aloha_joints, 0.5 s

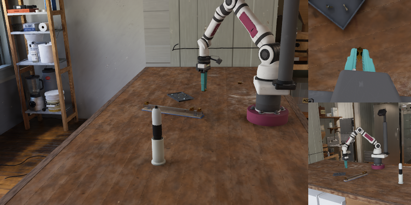R joints 46 40 102 -11 44 -37, 288 -293 56, 0 1 -100, -36 -93 -1, 11. Camera 206 1356 516, 20 -93 -31, -98 -20 -4
[0.796, 0.697, 1.782, -0.197, 0.773, -0.639, 0.14]

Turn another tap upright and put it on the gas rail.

[0.662, 0.716, 1.682, -0.200, 0.864, -0.912, 0.09]
